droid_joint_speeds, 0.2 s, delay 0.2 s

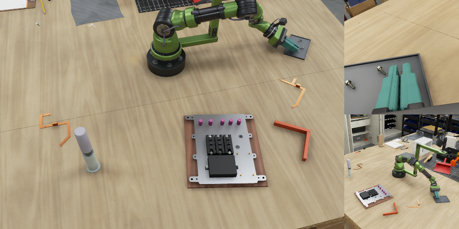R joints -63 66 45 100 -164 89 -73, 68 581 23, 57 72 -40, 79 -62 0, 7. Camera 1047 -240 1033, -59 15 -79, 24 97 0

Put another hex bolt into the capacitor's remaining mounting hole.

[0.42, -0.39, 0.30, 0.32, 0.45, -0.32, -0.17, 1.00]
